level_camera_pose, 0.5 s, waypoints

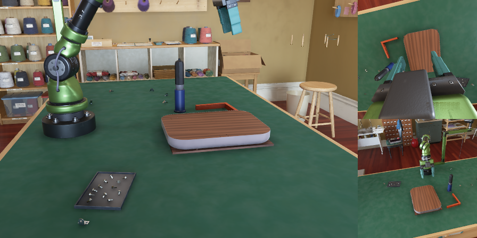R 156 51 994, 27 96 5, 18 0 -98, 70. Camera 375, 0 32 95, 100 1 0
R539513498527596505518500402070

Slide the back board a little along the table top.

R564552495517599503518500402070
